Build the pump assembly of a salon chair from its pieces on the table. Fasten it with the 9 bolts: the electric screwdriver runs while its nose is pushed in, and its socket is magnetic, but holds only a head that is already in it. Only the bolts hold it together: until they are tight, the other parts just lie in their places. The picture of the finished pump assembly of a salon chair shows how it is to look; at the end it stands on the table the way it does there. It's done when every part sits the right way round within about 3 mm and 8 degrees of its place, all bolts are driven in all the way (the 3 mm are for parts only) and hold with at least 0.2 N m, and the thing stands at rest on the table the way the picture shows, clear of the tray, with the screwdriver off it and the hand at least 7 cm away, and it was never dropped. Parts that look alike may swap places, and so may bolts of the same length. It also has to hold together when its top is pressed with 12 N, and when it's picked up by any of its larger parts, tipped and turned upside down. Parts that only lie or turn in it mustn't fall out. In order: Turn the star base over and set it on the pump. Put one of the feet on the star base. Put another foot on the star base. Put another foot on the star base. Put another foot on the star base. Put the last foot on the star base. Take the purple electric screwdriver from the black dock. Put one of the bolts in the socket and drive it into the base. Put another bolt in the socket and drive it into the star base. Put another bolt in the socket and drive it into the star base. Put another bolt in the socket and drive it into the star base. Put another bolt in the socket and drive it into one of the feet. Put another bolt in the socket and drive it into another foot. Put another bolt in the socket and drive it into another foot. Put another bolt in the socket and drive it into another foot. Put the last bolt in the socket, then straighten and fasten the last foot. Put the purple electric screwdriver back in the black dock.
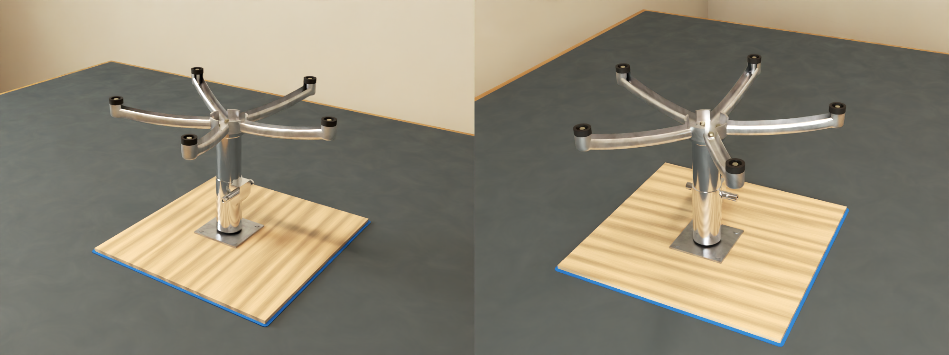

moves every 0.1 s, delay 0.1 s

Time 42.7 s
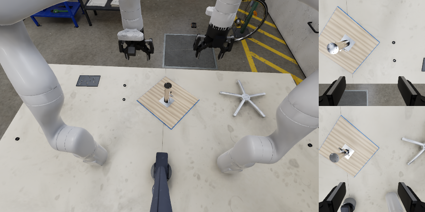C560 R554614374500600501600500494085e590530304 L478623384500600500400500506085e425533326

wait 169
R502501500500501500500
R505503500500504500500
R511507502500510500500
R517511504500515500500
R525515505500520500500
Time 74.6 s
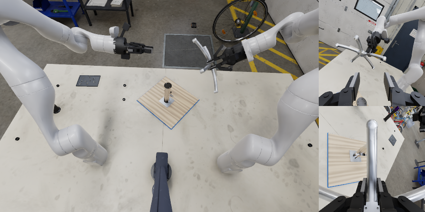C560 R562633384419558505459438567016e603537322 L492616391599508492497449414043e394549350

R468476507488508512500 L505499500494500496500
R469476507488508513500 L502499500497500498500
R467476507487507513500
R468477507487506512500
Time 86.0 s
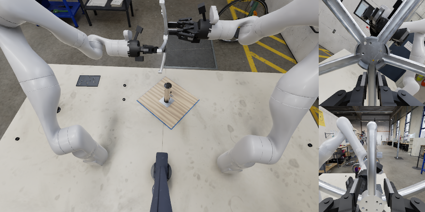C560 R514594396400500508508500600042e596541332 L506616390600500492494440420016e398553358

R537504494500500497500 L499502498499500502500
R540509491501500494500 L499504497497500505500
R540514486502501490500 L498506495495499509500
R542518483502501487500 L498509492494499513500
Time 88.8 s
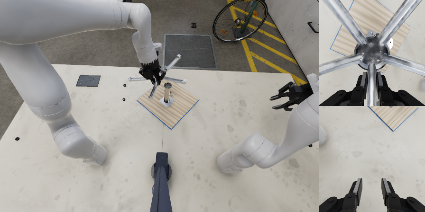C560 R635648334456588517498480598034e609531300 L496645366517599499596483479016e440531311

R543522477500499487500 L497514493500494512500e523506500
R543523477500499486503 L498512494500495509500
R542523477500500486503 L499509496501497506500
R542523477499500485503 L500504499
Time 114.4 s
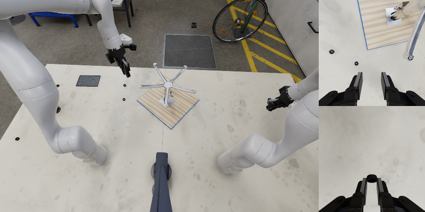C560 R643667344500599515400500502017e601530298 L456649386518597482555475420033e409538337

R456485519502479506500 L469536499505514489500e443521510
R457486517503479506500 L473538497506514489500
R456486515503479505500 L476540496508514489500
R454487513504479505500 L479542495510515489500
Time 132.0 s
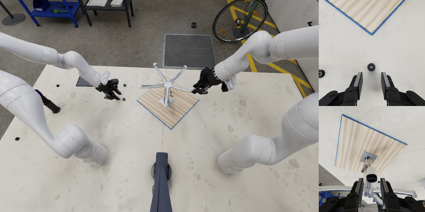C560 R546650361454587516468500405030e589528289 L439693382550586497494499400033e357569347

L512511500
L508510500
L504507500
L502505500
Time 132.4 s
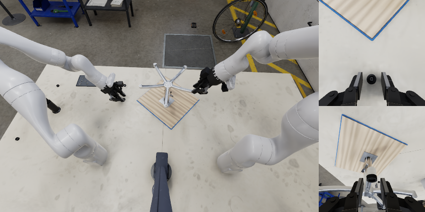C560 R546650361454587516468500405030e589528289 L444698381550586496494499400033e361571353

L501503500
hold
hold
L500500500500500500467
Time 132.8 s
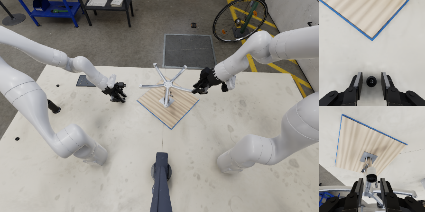C560 R546650361454587516468500405030e589528289 L445699381550586496494499400033e361572354

hold
hold
hold
hold
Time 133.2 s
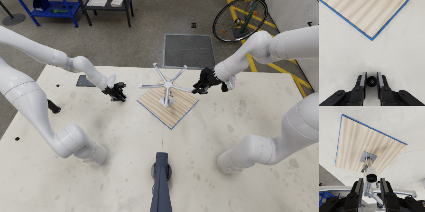C560 R546650361454587516468500405030e589528289 L445699381550586496494499400017e361572354

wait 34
R500499500 L500499500
R501497501 L500496500
R504493503 L499491498499500501500
R509490506 L499485493497500504500
R516488511 L499478488495500506500
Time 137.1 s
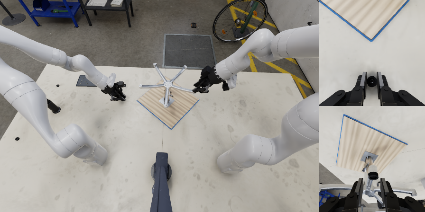C560 R547648361454587516468500405030e589527288 L444697380549587495494498400017e361570353

R525487518 L500470484494499509500
R533487523 L502464482493498510500
R539489527 L506461482493497510500
R542491529 L510460484495496508500
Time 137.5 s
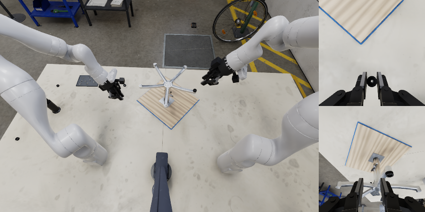C560 R559642369454587516468500405030e590528290 L445683374538592489498489401017e373555346

R543492530 L516459488497495506500
R540491529 L521460492499495504500
R535492525 L526462496502494501500
R528494520 L530464498504493497500
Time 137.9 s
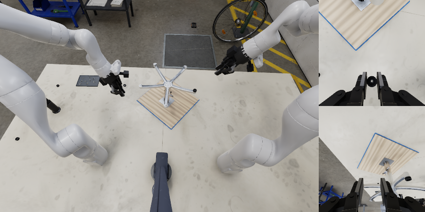C560 R576638381454587516468500405030e596530300 L452666369530595490506487401017e388541332

R520496515 L533466501506493493500
R512498509 L533469502507494491500
R505499504 L530474502507494489500e499494474
L526480503506495489500
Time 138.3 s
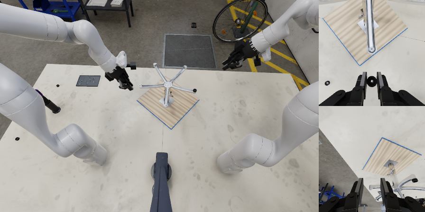C560 R584636386454587515468500405030e601531306 L465652369539592502515495401017e395533317

L519486503505497491500
L511492502503498494500
L505496501502499496500
hold
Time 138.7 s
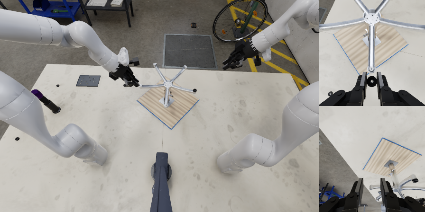C560 R584636387454587516468500405030e601531306 L472646369549587509520499402017e393532311

hold
hold
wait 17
L502501501
L504501501
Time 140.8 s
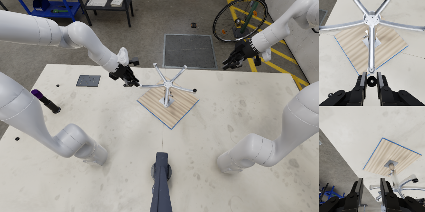C560 R584636387454587516468500405030e601531306 L472646369550586509519499402017e392533311

L506502501
L507502502
L509503502
L508504502
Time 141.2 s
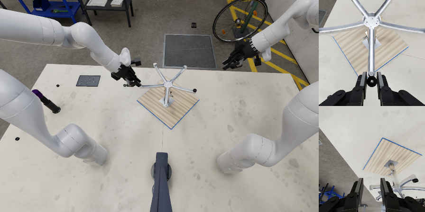C560 R584636387454587516468500405030e601531306 L475647370550586509519499402017e393533314

L505504501
L502503500
L501502501
hold
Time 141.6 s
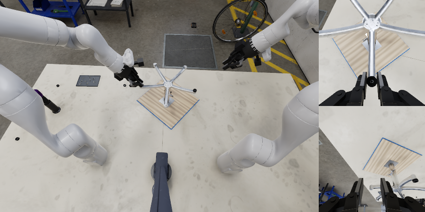C560 R584636387454587516468500405030e601531306 L477649370549586509519499402017e394533316

L500501500
hold
hold
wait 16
L500500500500500500514
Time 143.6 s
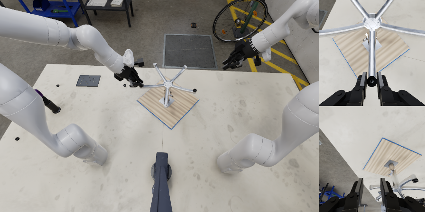C560 R584636387454587516468500405030e601531306 L477649370550586509519499402017e394534317

L500500500500500500513
hold
hold
hold
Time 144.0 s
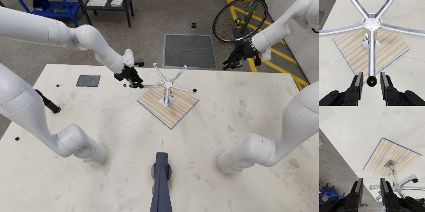C560 R584636387454587516468500405030e601531306 L477649370550586509519499402030e394534317

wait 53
L500498500
L500496500
L497492502500499500500
L492488506500497500500
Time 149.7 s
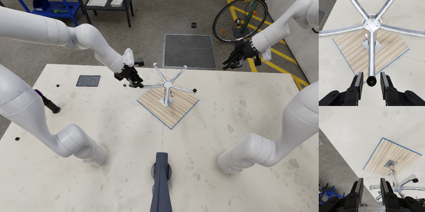C560 R584636387454587516468500405030e601531306 L477648370550586509520499402030e394533316

L485487513500495500500
L478491519500494500500
L471501524499493500500
L468512527499492500500
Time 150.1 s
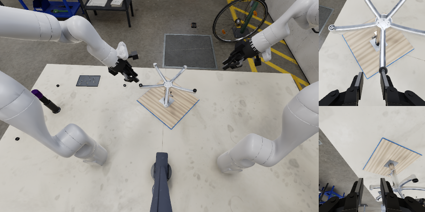C560 R584636387454587516468500405030e601531306 L470644377548586514527500404030e394532311

L467522527500492500500
L469529526501493500500
L470533523500494501504
L472536522500494501500
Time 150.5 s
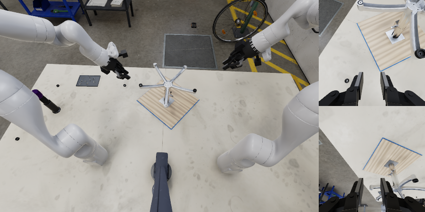C560 R584636387454587516468500405030e601531306 L456654388547586518537499407030e386537319

L473537522501495500500
L475539521501496500497
L477541519500497501500
L478542517500498501500
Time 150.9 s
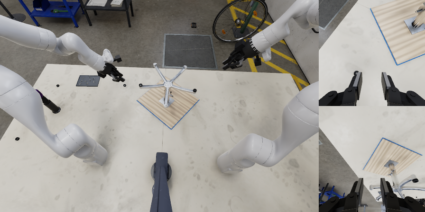C560 R584636387454587516468500405030e601531306 L445670398546586521543499410034e377545332

L480540516
L483536514
L488530510
L492522506
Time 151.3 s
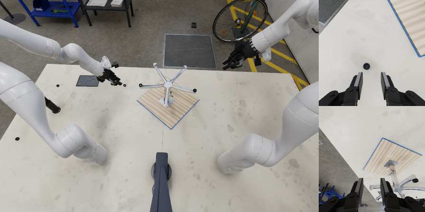C560 R584636387454587516468500405030e601531306 L437687404546586521544499410032e369557345

L495513505
hold
hold
hold
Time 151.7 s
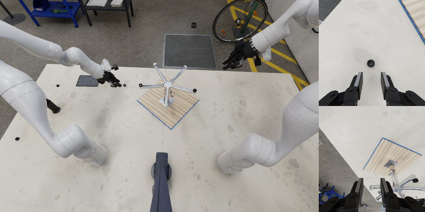C560 R584636387454587516468500405030e601531306 L435692406545586522544499410032e367562350

hold
hold
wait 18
L501501501
L503502502
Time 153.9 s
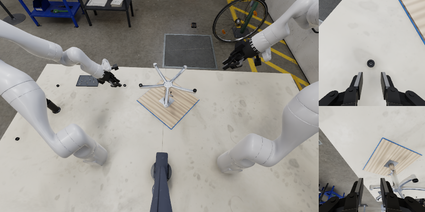C560 R584636387454587516468500405030e601531306 L435691406545587522545499410032e367562349

L507505504
L512507506
L514510507
L513512507
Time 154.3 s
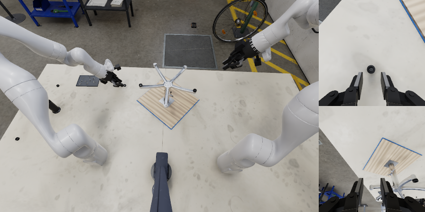C560 R584636387454587516468500405030e601531306 L439694408545586522544499410032e369563353

L510511506
L507509504
L503507502
L500505500
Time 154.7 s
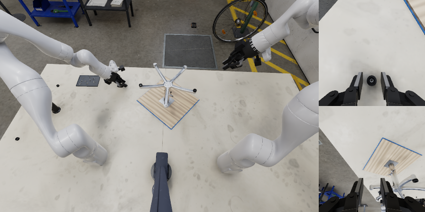C560 R584636387454587516468500405030e601531306 L443699410545587522545499410032e373567359

hold
L500501500
L500500500500500500468
hold
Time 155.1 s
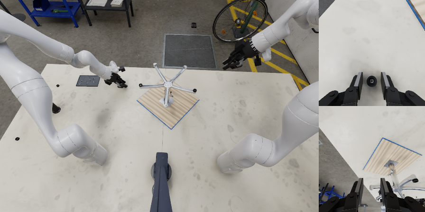C560 R584636387454587516468500405030e601531306 L443699410545587522545499410032e373568360

hold
hold
hold
hold
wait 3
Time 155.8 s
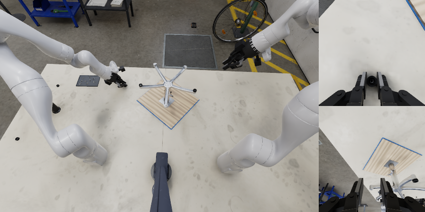C560 R584636387454587516468500405030e601531306 L442699410545587522545499410017e373567360

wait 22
L501498501
L502494501500501500500
L505488505500505501500
L509483508500509502500
L517479512499514503500
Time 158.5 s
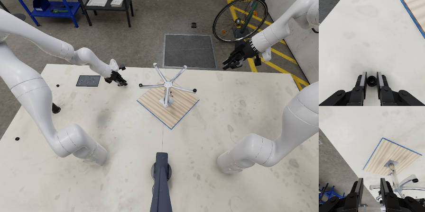C560 R584636387454587516468500405030e601531306 L444696411545587520540500409017e373566359

L522477515499518503500e524494510
L526474517499521503500
L529473515498522502500e530499516
L532472512498523502500
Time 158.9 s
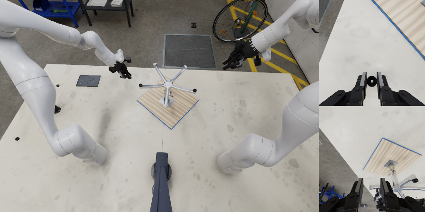C560 R584636387454587516468500405030e601531306 L454685418545589507514500401017e382564362

L534470510499523501500
L534469506499523501500
L534468502499524500500
L534466499499524499500
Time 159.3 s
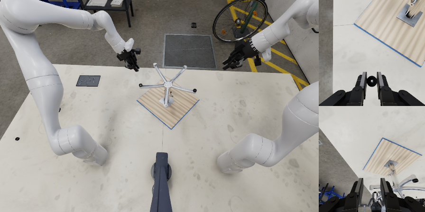C560 R584636387454587516468500405030e601531306 L468672421543590490480499402017e393565369

L534466496498523499500
L534466492498523498500
L532467489498523498500
L529471487499522498500
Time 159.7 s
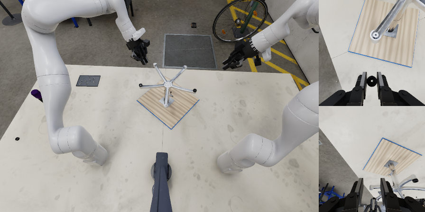C560 R584636387454587516468500405030e601531306 L483657419539588474448498415017e405569375

L525475487499520497500
L519483489499516498500
L512491492499511499500
L507496494499506499500
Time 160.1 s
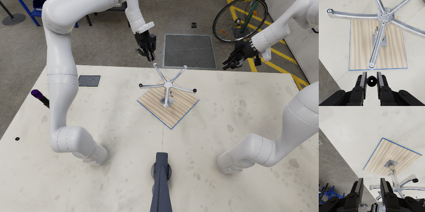C560 R584636387454587516468500405030e601531306 L492647413534587464427499431017e416573379

hold
hold
hold
L501500500
hold
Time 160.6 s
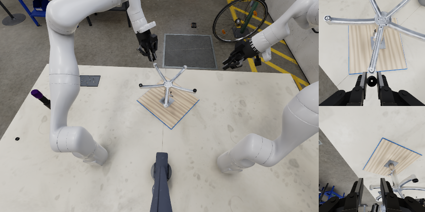C560 R584636387454587516468500405030e601531306 L493647412533587462425499434017e418574380

hold
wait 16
L500500499
L502501498
L504502496
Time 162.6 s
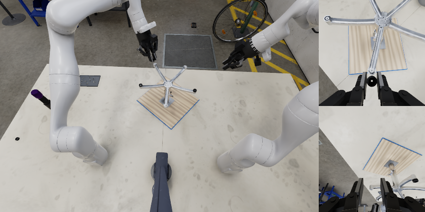C560 R584636387454587516468500405030e601531306 L494647412533587462425499434017e418574380

L505502494
L506503493
L505503494
L504504496
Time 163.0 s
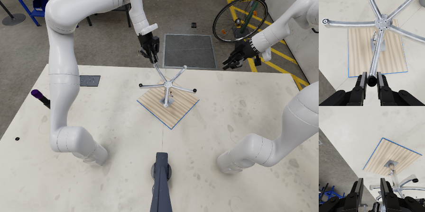C560 R584636387454587516468500405030e601531306 L496648410533587462425499434017e419573379

L502503497
hold
L500501500
hold
L500501500
